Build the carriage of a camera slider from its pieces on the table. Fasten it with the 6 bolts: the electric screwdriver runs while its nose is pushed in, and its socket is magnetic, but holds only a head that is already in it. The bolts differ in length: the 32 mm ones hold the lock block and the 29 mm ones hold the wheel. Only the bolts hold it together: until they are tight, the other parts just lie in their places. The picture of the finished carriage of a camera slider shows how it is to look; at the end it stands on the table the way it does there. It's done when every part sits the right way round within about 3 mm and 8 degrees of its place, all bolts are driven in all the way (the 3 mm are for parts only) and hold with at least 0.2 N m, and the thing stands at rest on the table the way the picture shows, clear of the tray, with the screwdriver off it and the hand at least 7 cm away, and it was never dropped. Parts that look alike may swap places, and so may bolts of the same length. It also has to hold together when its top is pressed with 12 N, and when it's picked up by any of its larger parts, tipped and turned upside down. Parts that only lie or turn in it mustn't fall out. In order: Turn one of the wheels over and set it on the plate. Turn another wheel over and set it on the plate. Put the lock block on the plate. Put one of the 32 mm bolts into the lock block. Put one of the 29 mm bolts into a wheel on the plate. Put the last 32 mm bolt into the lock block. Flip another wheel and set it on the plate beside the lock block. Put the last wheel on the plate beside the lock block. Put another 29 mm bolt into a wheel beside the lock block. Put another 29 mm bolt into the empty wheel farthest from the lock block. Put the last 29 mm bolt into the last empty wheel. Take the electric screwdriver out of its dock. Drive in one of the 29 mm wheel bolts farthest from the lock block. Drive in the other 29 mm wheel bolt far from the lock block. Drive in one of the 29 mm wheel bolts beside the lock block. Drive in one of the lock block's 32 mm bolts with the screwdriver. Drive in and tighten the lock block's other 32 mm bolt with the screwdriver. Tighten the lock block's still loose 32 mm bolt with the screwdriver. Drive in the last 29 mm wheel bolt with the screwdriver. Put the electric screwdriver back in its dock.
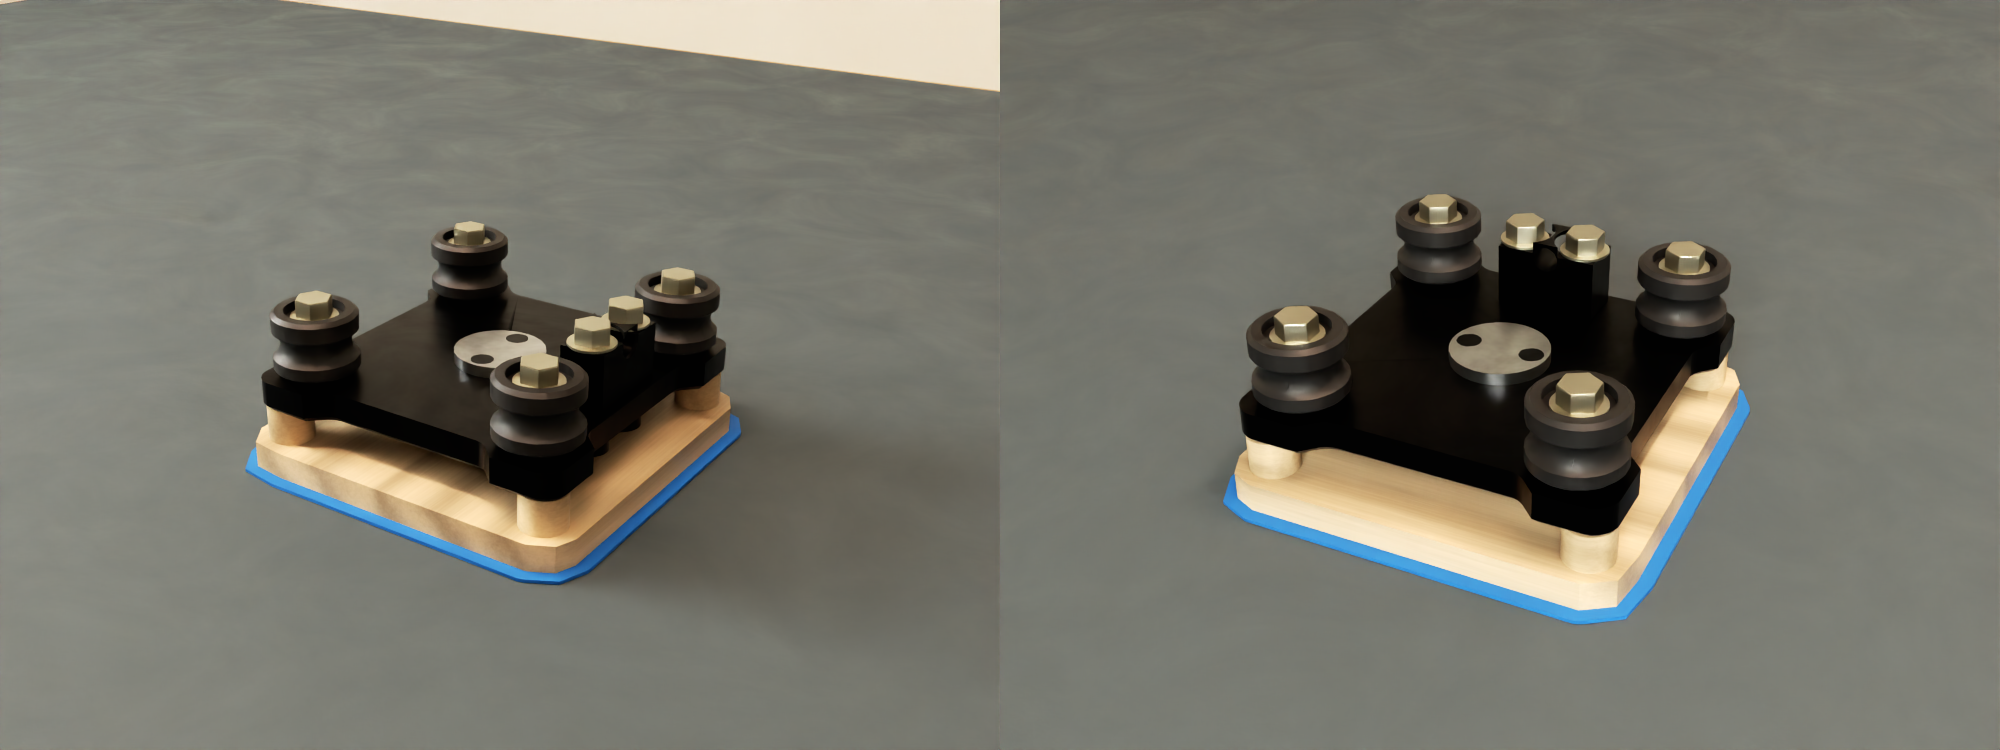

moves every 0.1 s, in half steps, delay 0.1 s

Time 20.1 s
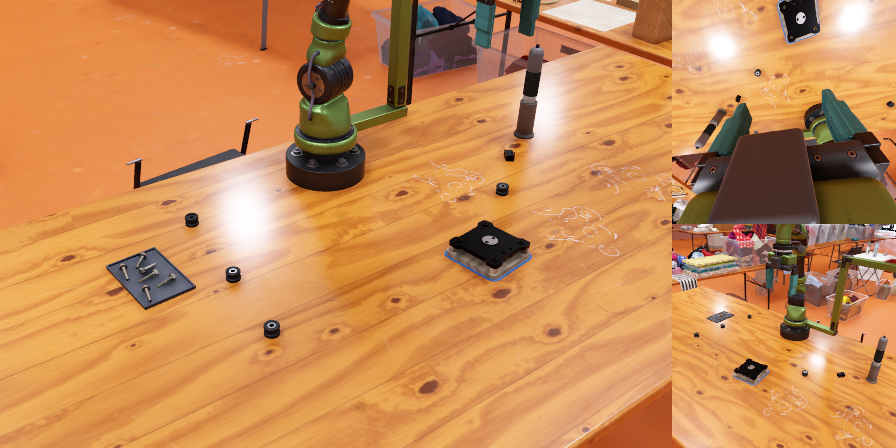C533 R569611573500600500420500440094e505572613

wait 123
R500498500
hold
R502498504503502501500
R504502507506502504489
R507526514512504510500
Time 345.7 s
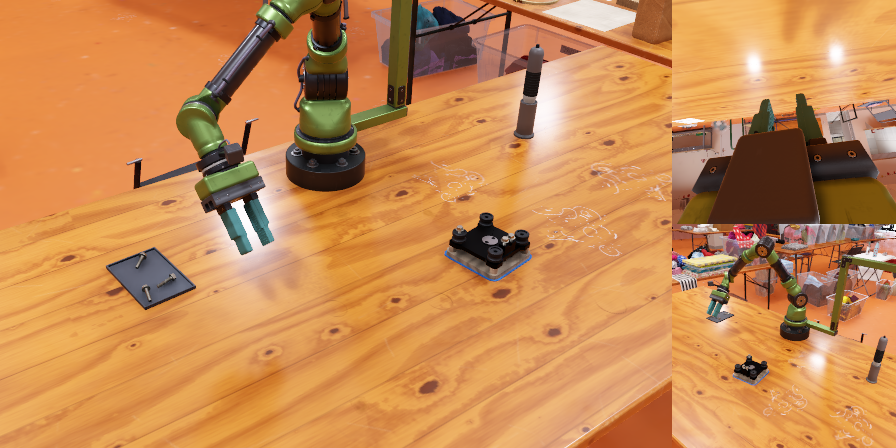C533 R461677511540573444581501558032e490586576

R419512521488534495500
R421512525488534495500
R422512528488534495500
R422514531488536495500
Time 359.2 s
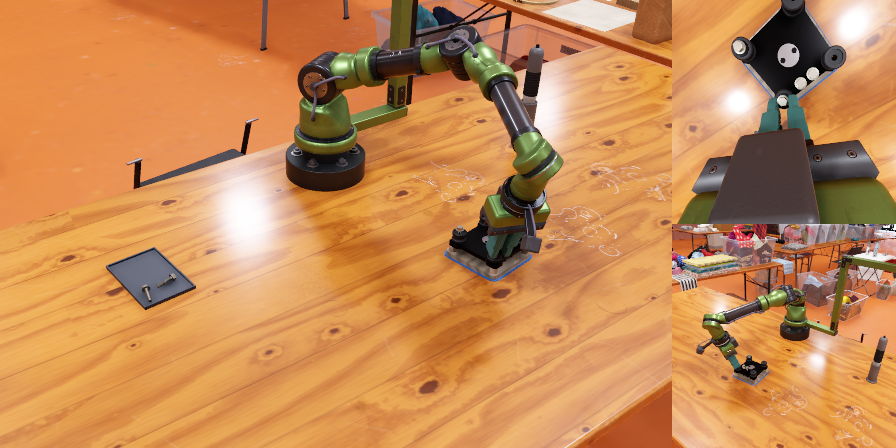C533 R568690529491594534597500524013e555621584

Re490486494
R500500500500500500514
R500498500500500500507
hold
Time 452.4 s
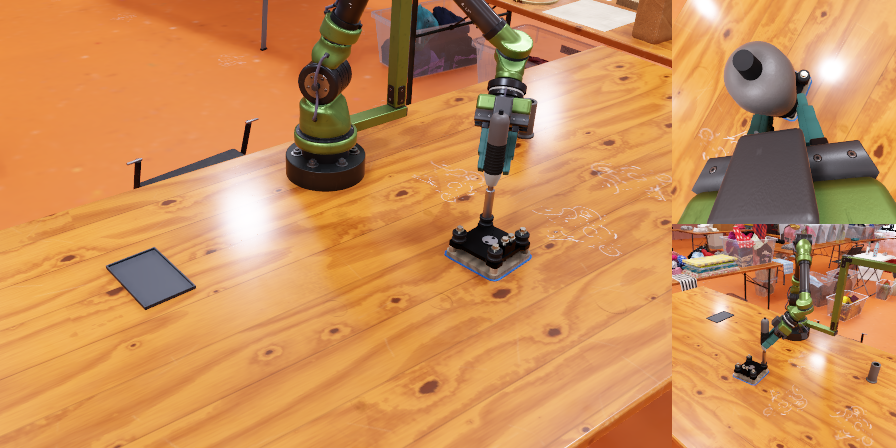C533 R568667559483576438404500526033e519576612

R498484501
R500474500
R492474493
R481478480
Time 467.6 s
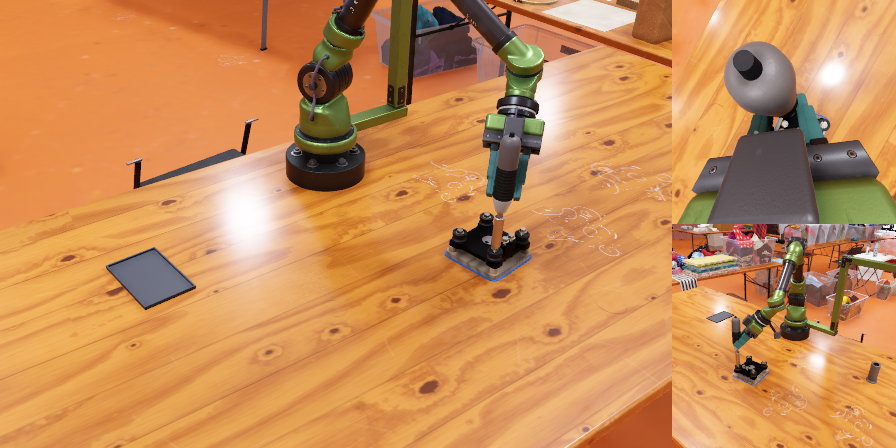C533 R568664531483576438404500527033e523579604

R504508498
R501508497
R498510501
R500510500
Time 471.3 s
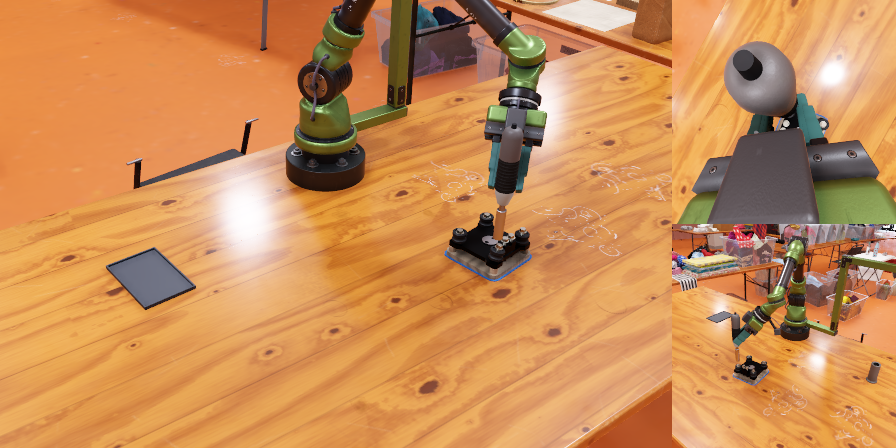C533 R568660531483577438404500526033e522579606

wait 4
R502500499
R503502501
R504506503
R506512504
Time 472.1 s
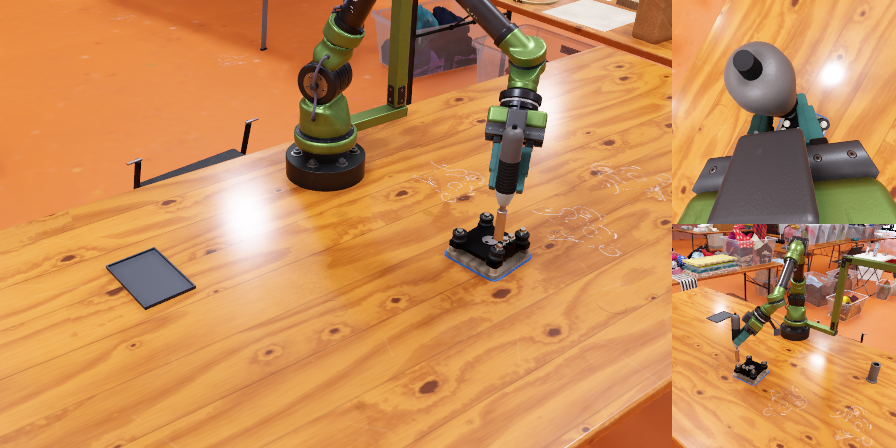C533 R568661531483577438404500527033e523579606

R506512504
R505508502
R503504501
R501502502
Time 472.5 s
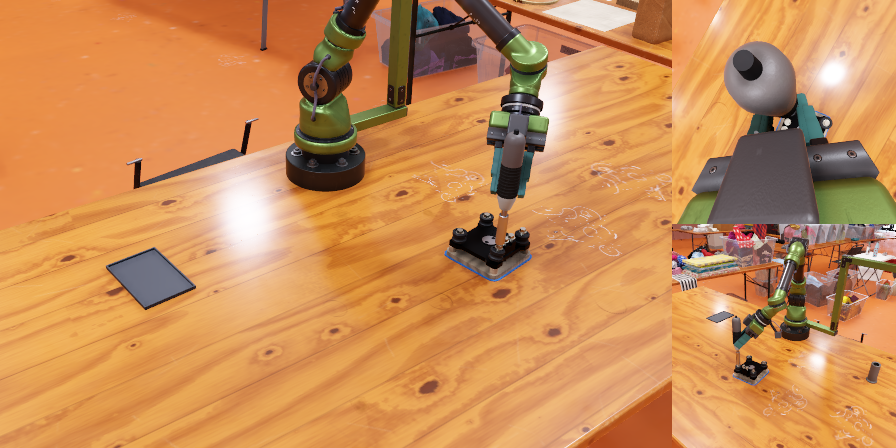C533 R569663532483577438404500527033e524580605

R501502502
R500502500
R500502500
hold
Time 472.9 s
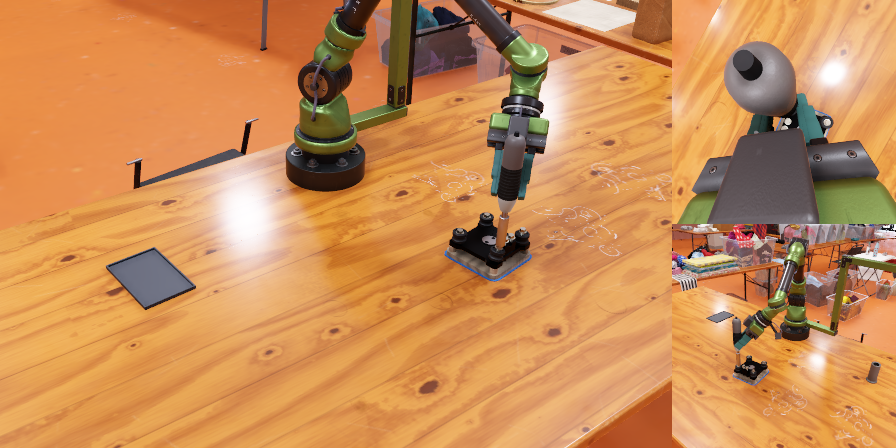C533 R570664532483577438404500527033e525580605

hold
hold
hold
hold
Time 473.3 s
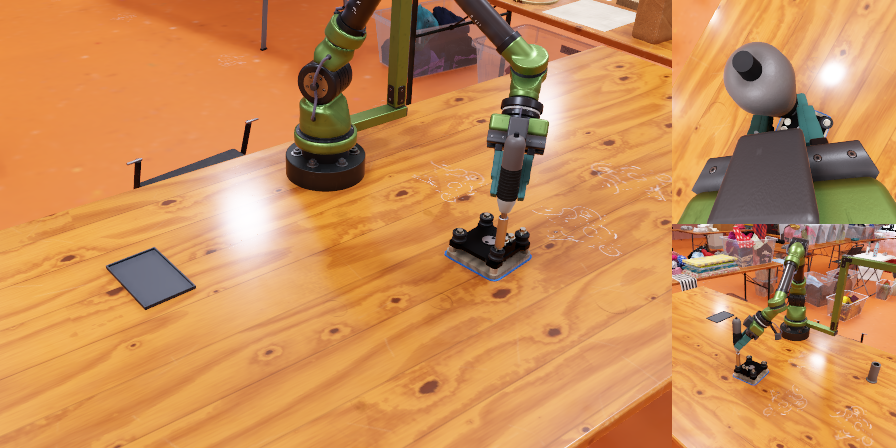C533 R570664532483577438404500527033e525580605

hold
hold
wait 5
R500500500
R500502500
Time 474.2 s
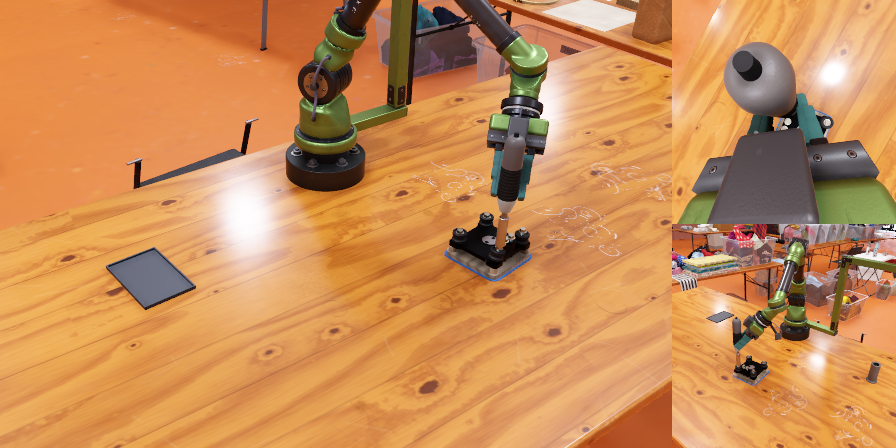C533 R570664532483577438404500527033e525580605

R498504501
R497502499
R496504497
R496504497
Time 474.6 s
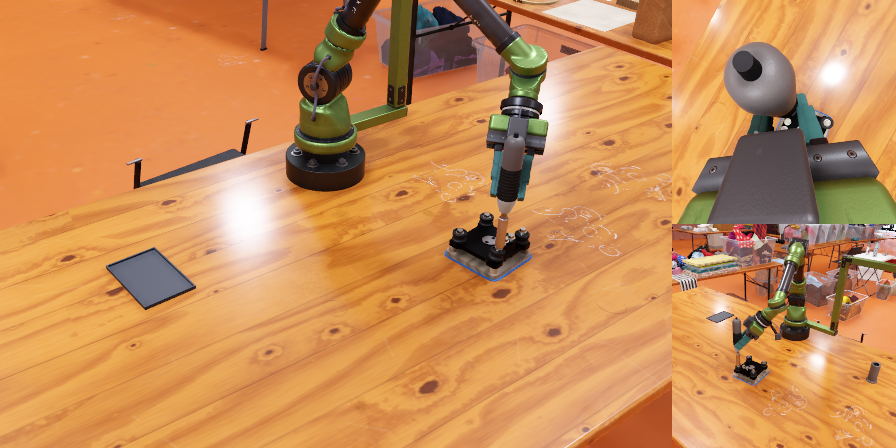C533 R569665532483577438404500526033e525580605

R495504498
hold
R494504496
hold
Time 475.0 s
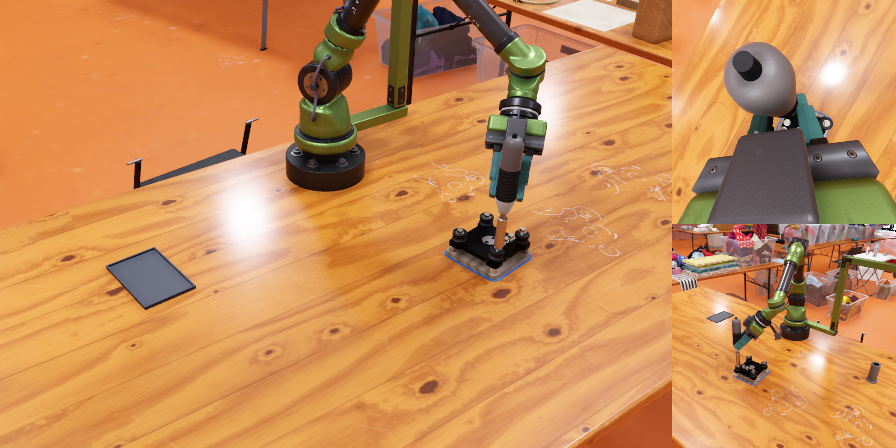C533 R569665532483577438404500526033e524580605

R494504496
hold
R499502498
hold
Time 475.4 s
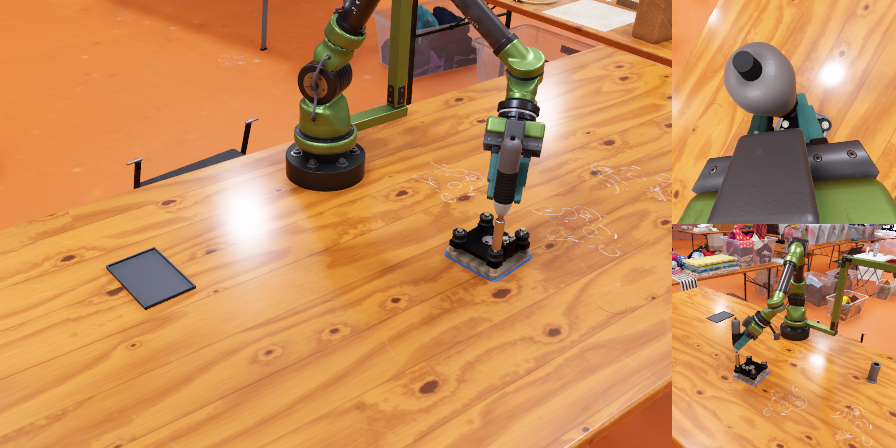C533 R568665531483577438404500527033e524580605

R500504500
R500506500
hold
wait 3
Re507502510
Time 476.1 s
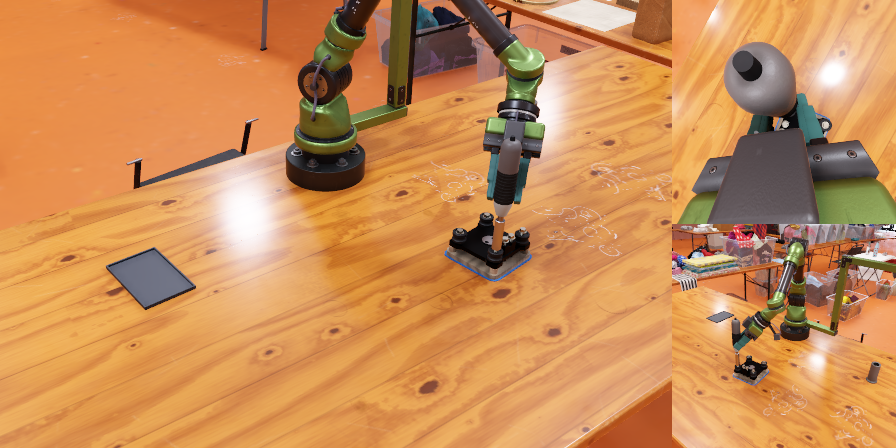C533 R568666531483577438404500527033e525580605

hold
hold
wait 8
R499506498
hold
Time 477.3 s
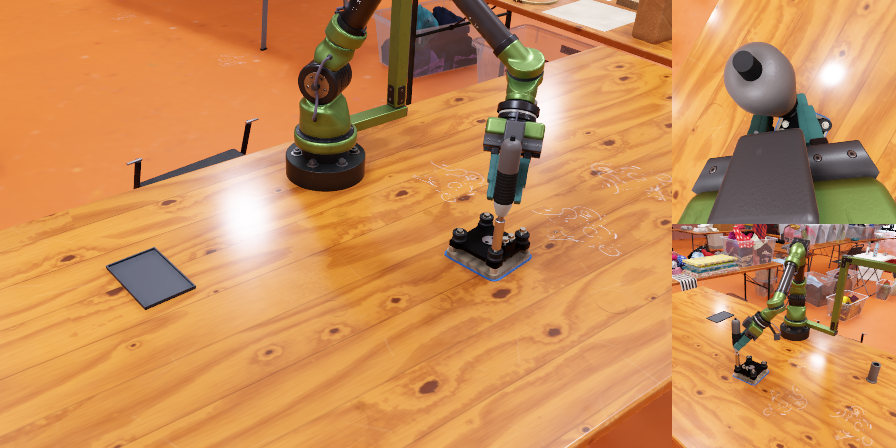C533 R568666531483577438404500527033e525580606

R500508500
R500508500
hold
hold
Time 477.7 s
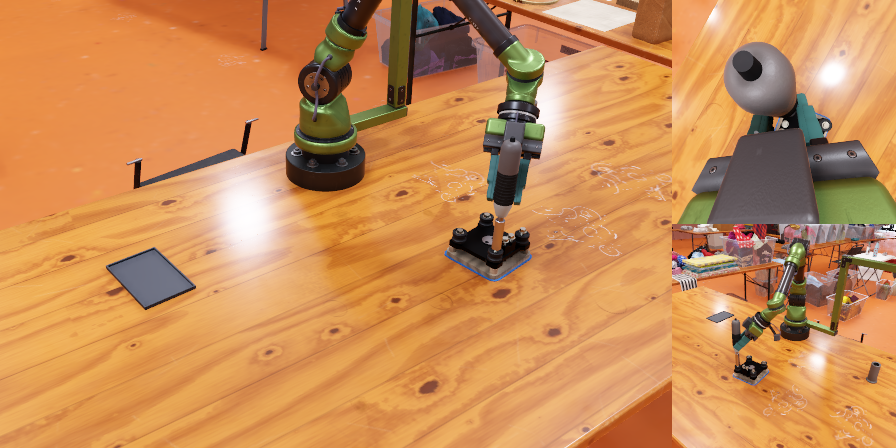C533 R568666531483576438404500527033e526580606

R499508498
hold
hold
hold
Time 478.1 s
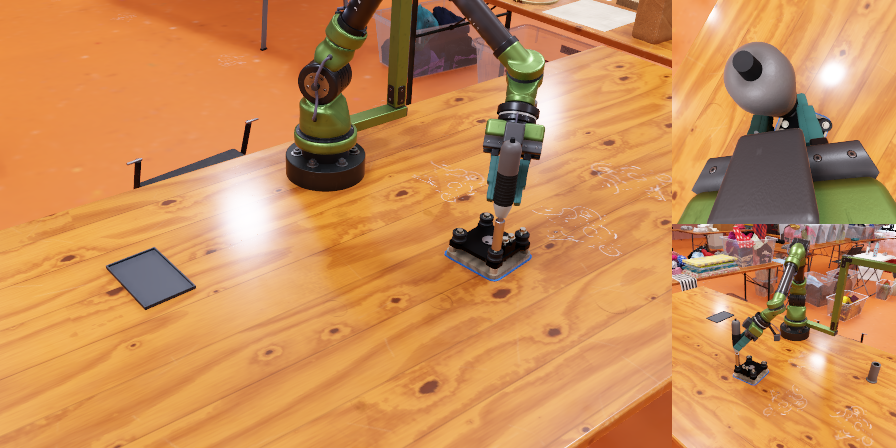C533 R568666531483577438404500526033e526580606

R499508498
hold
hold
hold
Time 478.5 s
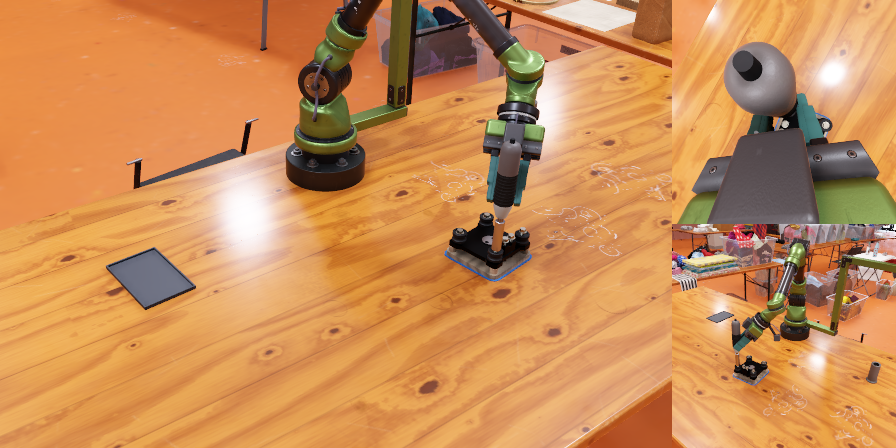C533 R568667531483577438404500526033e526580606

R500508500
hold
hold
R499508498
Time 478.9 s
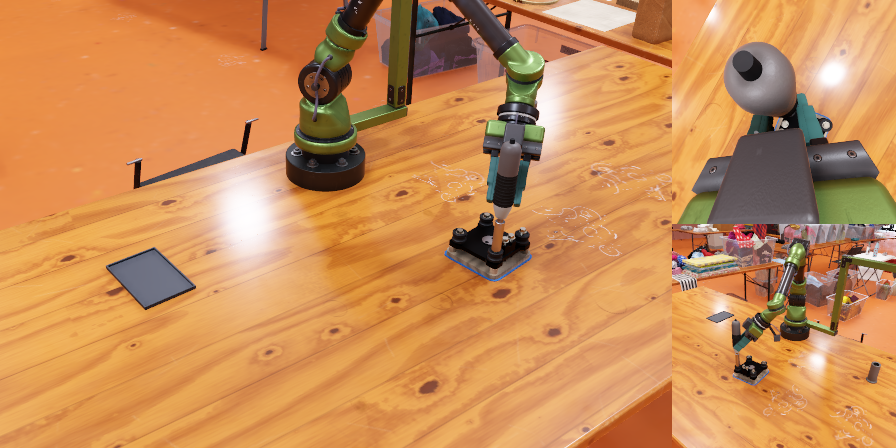C533 R568667531483576438404500527033e526580606

hold
hold
hold
R499508498
